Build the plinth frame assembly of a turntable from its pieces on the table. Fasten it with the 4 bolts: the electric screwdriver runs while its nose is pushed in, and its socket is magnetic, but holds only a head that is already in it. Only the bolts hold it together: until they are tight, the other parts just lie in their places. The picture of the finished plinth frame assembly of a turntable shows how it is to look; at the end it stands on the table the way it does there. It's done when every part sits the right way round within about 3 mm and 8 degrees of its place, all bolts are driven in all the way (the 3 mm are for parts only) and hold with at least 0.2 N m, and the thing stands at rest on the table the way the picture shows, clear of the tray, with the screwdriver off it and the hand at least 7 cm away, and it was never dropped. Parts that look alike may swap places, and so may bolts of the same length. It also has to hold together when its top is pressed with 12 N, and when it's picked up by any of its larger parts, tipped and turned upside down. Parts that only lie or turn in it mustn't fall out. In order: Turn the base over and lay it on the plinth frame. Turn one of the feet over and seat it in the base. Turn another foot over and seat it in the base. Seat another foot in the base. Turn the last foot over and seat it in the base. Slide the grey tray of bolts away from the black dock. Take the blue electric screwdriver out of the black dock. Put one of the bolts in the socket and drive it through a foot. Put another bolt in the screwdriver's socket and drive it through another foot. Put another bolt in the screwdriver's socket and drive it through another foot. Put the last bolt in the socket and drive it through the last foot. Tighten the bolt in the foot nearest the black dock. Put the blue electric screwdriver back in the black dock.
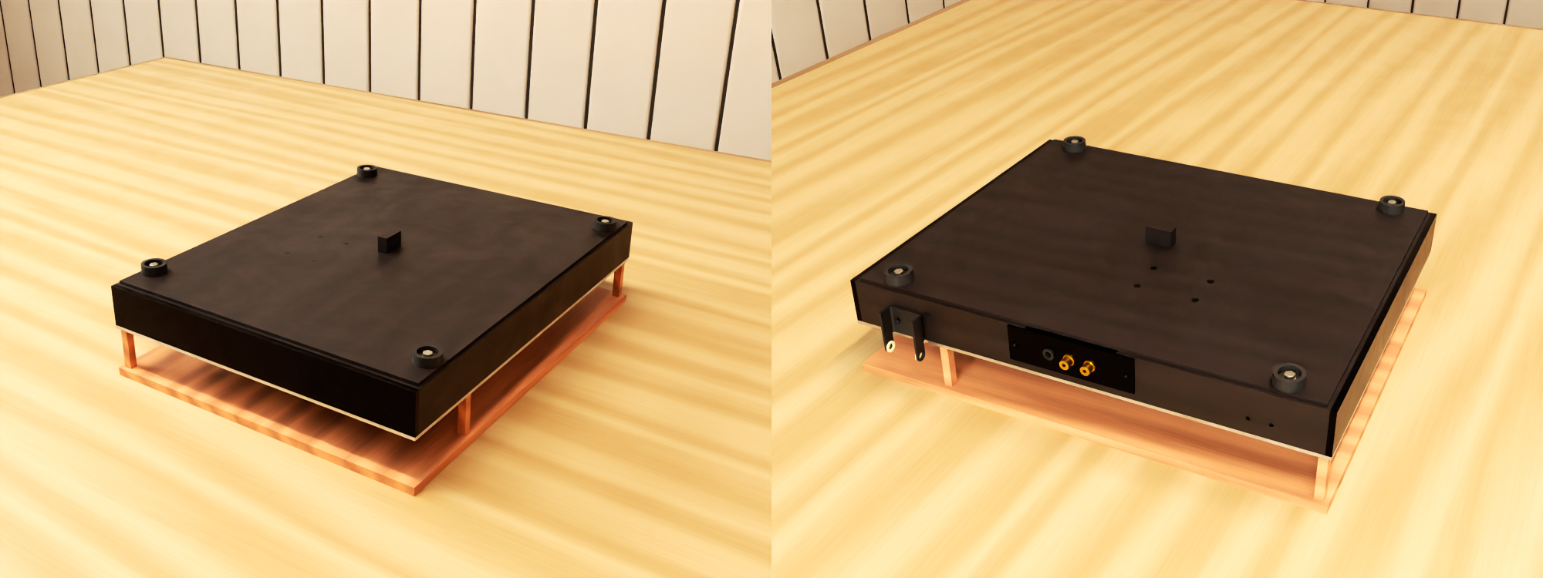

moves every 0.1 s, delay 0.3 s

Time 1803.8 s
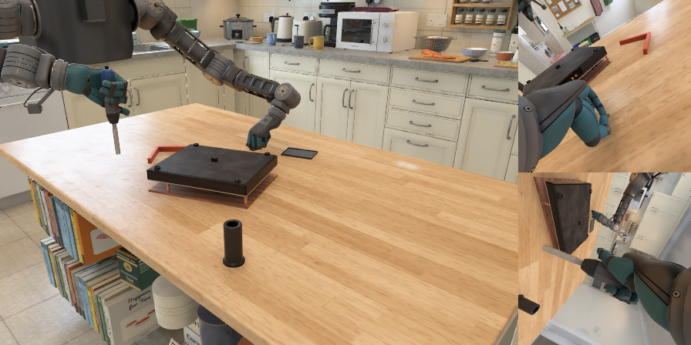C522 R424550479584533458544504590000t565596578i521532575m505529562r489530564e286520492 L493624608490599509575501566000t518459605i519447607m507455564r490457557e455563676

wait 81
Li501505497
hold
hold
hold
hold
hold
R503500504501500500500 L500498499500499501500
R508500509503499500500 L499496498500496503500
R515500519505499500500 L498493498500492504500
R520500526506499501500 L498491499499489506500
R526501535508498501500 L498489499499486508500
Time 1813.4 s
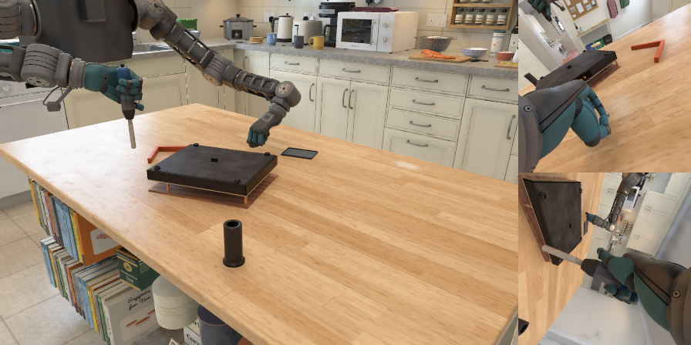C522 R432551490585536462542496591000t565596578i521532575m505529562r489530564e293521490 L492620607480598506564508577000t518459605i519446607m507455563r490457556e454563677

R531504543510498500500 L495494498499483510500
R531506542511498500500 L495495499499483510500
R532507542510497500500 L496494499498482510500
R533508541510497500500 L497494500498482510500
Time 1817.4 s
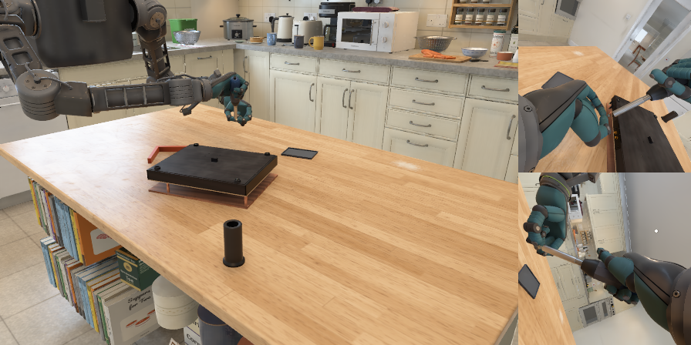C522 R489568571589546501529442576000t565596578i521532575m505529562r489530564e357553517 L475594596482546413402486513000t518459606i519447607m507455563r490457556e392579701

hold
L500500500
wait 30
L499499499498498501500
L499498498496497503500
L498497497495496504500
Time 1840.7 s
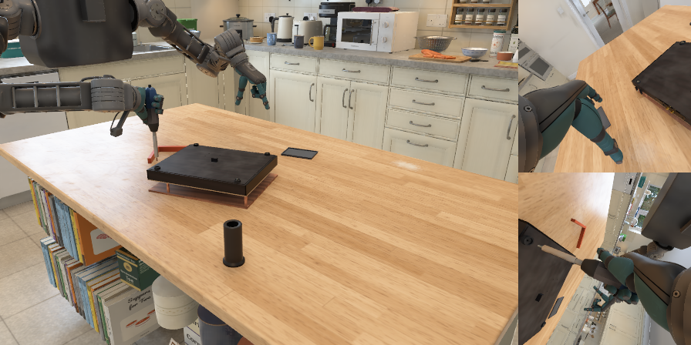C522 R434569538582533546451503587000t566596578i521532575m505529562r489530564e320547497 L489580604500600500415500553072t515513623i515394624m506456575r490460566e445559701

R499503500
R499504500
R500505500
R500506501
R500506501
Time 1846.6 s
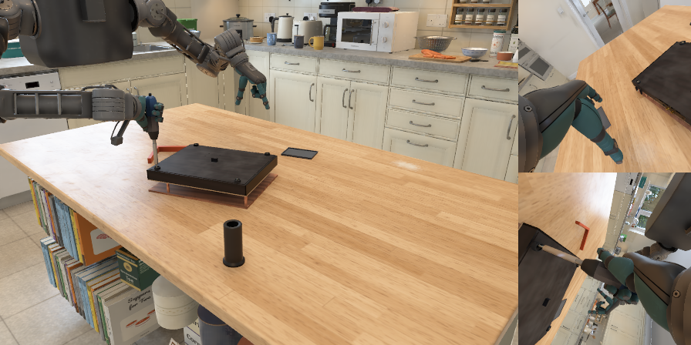C522 R434575538582534546451502587000t565596578i521532575m505529562r489530563e319549498 L489580604500600500415500553072t515513623i515394624m506456575r490460566e445559701

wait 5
R500500500
R500498500
R500498499
R500499498
hold
R499500499
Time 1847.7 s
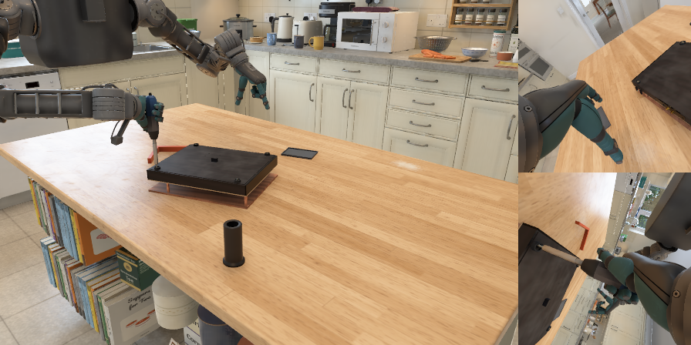C522 R434575538582534546451502587000t565596578i521532575m505529562r489530563e319549498 L489580604500600500415500553072t515513623i515394624m506456575r490460566e445559701

R499501499
R500502499
hold
hold
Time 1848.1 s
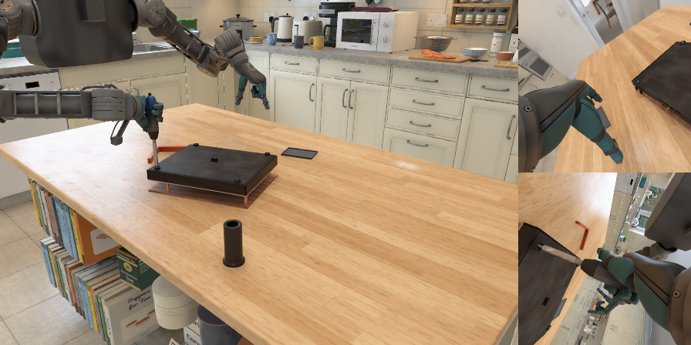C522 R433575538582533546451503587000t565596578i521532575m505529562r489530563e319549498 L489580604500600500415500553072t515513623i515394624m506456575r490460566e445559701

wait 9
R500500500
R500499500
R500498500
hold
R500499501
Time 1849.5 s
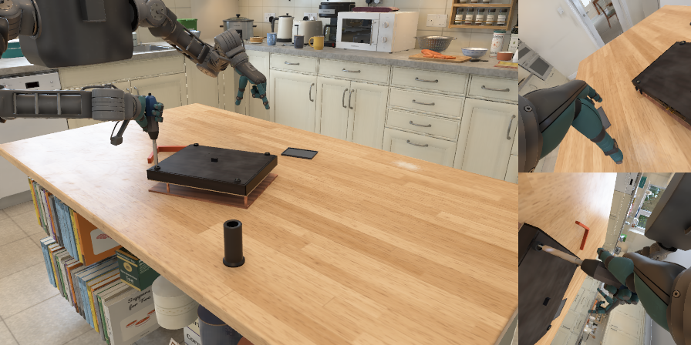C522 R434575538582534546451502587000t565596578i521532575m505529562r489530563e319549498 L489580604500600500415500553072t515513623i515394624m506456575r490460566e445559701

hold
R500501501
R500501500
R500502499
hold
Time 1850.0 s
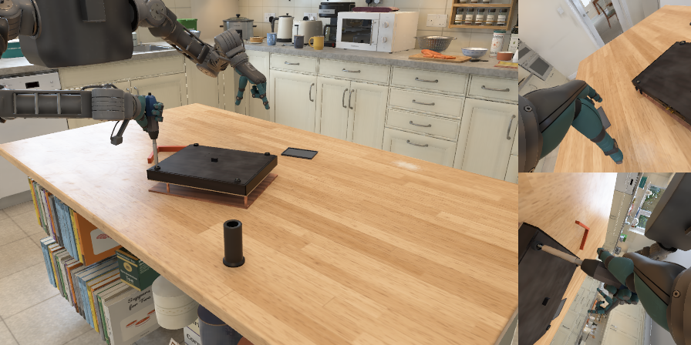C522 R434575538582533546451503587000t565596578i521532575m505529562r489530563e319549498 L489580604500600500415500553072t515513623i515394624m506456575r490460566e445559701

hold
hold
hold
hold
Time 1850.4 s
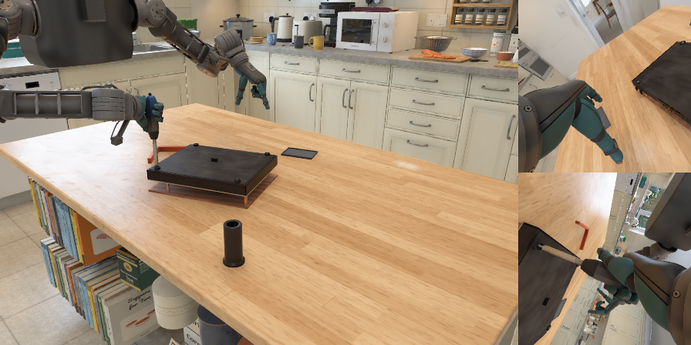C522 R434575538582533546451503587000t565596578i521532575m505529562r489530563e319549498 L489580604500600500415500553072t515513623i515394624m506456575r490460566e445559701

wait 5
R500500500
R500499500
R500498500
R500498500
R501499500
hold
R500501500
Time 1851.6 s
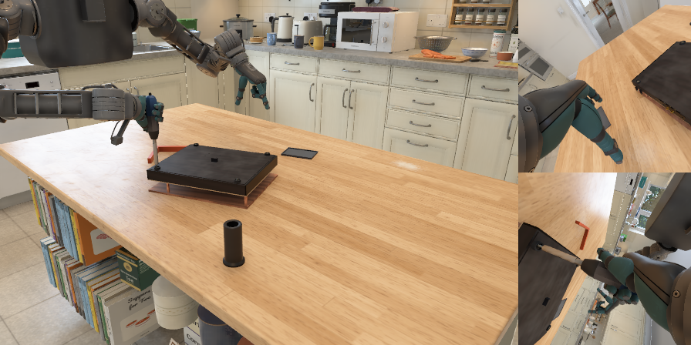C522 R434575538582534546451503587000t565596578i521532575m505529562r489530563e319549498 L489580604500600500415500553072t515513623i515394624m506456575r490460566e445559701

R500502500
R499502500
hold
R499502499
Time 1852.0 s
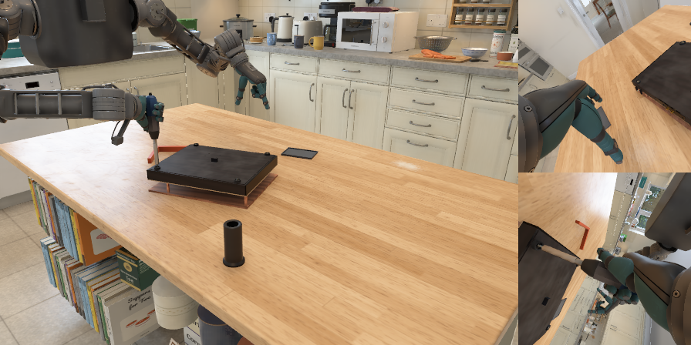C522 R434575538582533546451503587000t565596578i521532575m505529562r489530563e320549498 L489580604500600500415500553072t515513623i515394624m506456575r490460566e445559701

hold
hold
R499502500
hold
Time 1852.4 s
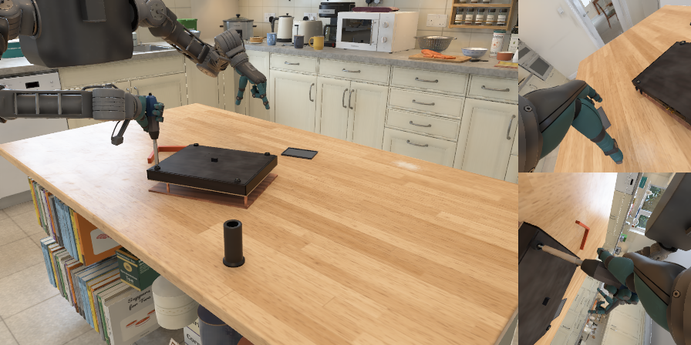C522 R434575538582533546451503587000t565596578i521532575m505529562r489530563e320549498 L489580604500600500415500553072t515513623i515394624m506456575r490460566e445559701

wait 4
R499500500
R500498500
R499498499
hold
hold
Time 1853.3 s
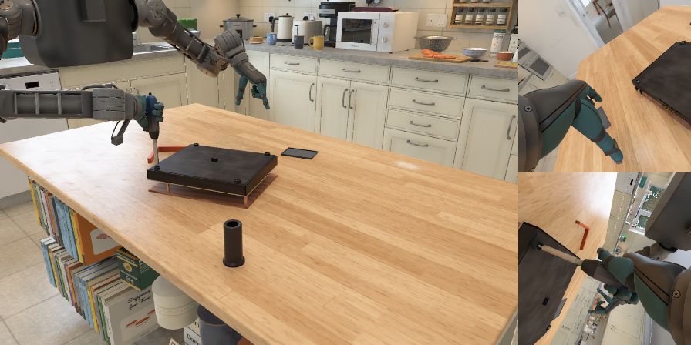C522 R434575538582533546451503587000t565596578i521532575m505529562r489530563e320549498 L489580604500600500415500553072t515513623i515394624m506456575r490460566e445559701

R500498499
R500499499
R499500499
R500502500
R500502500
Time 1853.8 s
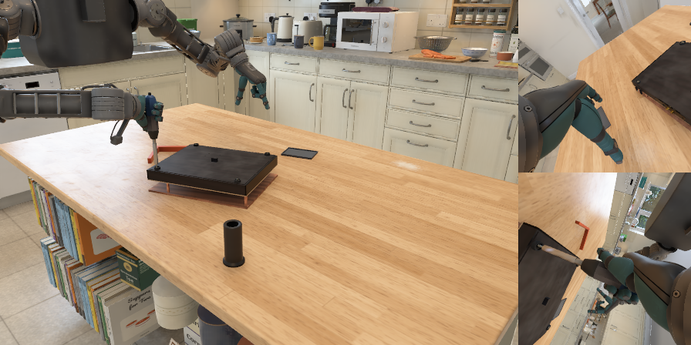C522 R433575538582533546451503587000t565596578i521532575m505529562r489530563e319549498 L489580604500600500415500553072t515513623i515394624m506456575r490460566e445559701

R501502500
R500502500
hold
hold
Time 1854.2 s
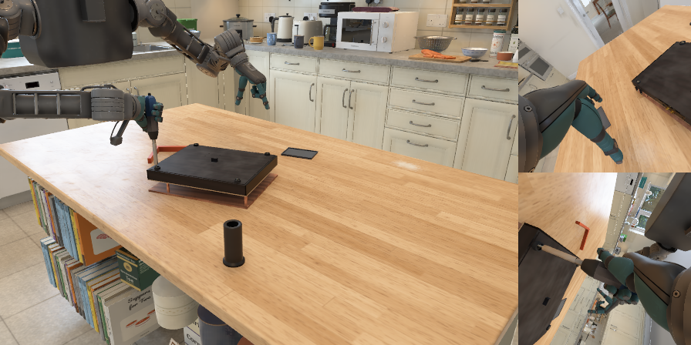C522 R433575538582533546451503587000t565596578i521532575m505529562r489530563e319549498 L489580604500600500415500553072t515513623i515394624m506456575r490460566e445559701

hold
hold
hold
hold
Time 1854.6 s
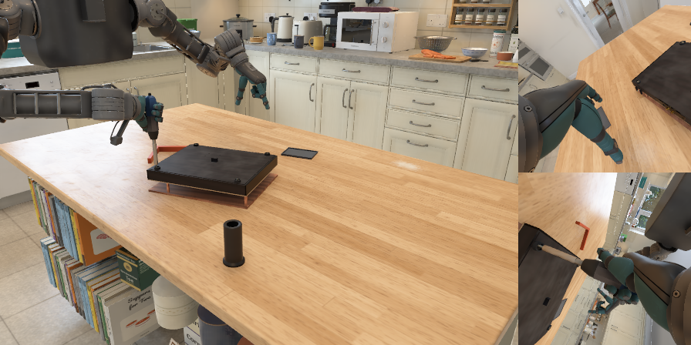C522 R433575538582534546451503587000t565596578i521532575m505529562r489530563e319549498 L489580604500600500415500553072t515513623i515394624m506456575r490460566e445559701

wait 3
R500501500
R499499500
R500498500
R501498501
R501499501
R501500500
R500501499
R500501499
R500502499
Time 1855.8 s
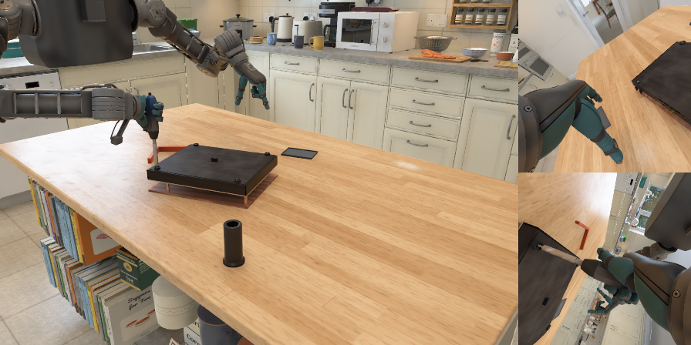C522 R434575538582533546451503587000t565596578i521532575m505529562r489530563e319549498 L489580604500600500415500553072t515513623i515394624m506456575r490460566e445559701

hold
R500502500
R500502500
hold
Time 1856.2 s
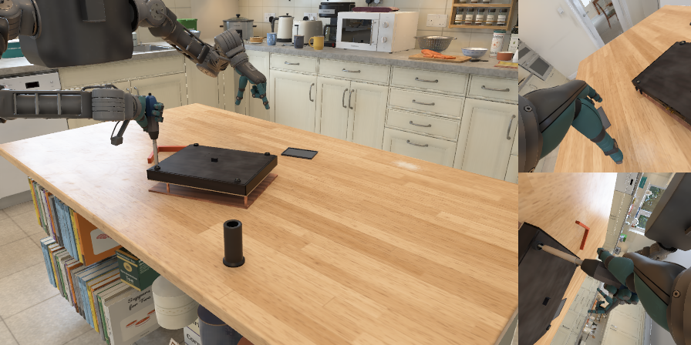C522 R434575538582533546451503587000t565596578i521532575m505529562r489530563e320549498 L489580604500600500415500553072t515513623i515394624m506456575r490460566e445559701

hold
hold
hold
hold
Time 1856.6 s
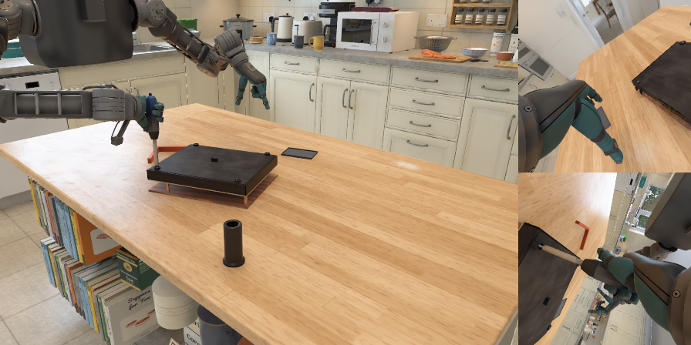C522 R434575538582534546451502587000t565596578i521532575m505529562r489530563e320549498 L489580604500600500415500553072t515513623i515394624m506456575r490460566e445559701

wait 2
R500501500
R500499500
R500499501
R500499501
R500499502
R500499502
hold
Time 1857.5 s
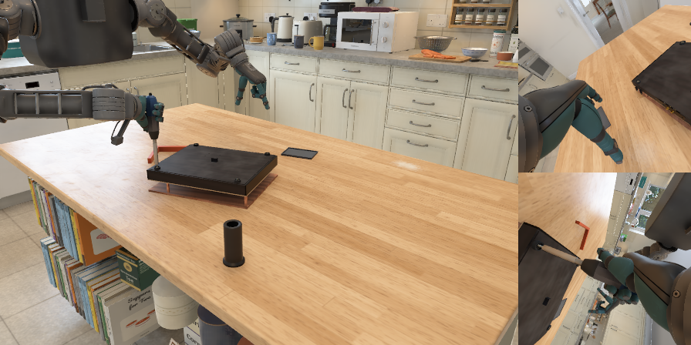C522 R434575538582534546451503587000t565596578i521532575m505529562r489530563e320549498 L489580604500600500415500553072t515513623i515394624m506456575r490460566e445559701

R499500500
R499501500
R500502500
hold
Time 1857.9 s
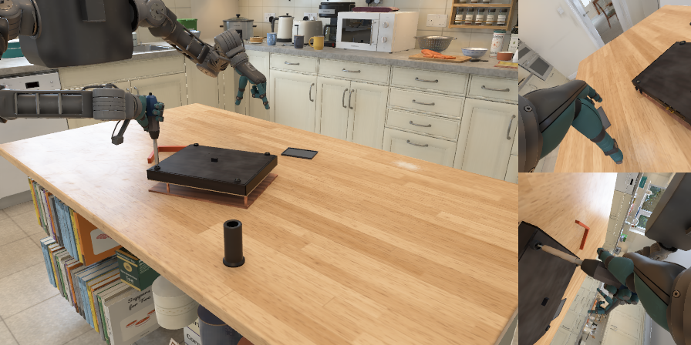C522 R434575539582533546451503587000t565596578i521532575m505529562r489530563e320549498 L489580604500600500415500553072t515513623i515394624m506456575r490460566e445559701

hold
R499502500
hold
hold
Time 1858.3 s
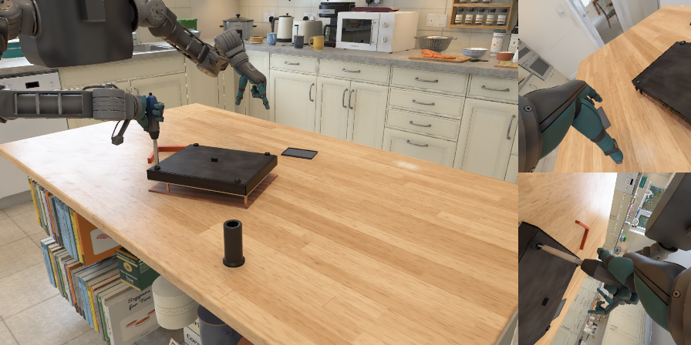C522 R434575539582533546451503587000t565596578i521532575m505529562r489530563e320549498 L489580604500600500415500553072t515513623i515394624m506456575r490460566e445559701

hold
hold
hold
hold
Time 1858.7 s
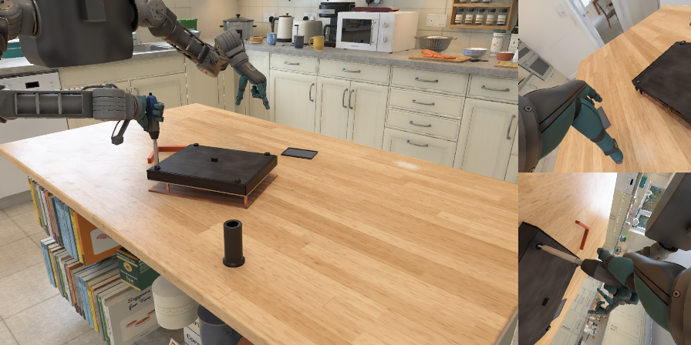C522 R434575539582533546451503587000t565596578i521532575m505529562r489530563e320549498 L489580604500600500415500553072t515513623i515394624m506456575r490460566e445559701

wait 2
R499501500
R499499500
R499498499
R500498498
R501499498
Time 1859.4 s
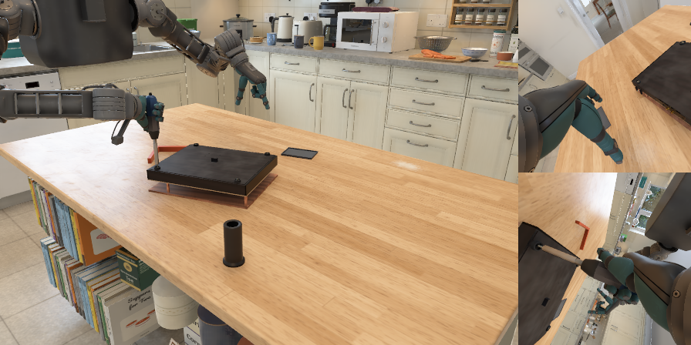C522 R434575539582534546451503587000t565596578i521532575m505529562r489530563e320549498 L489580604500600500415500553072t515513623i515394624m506456575r490460566e445559701

hold
R501501500
R500501500
R500502499
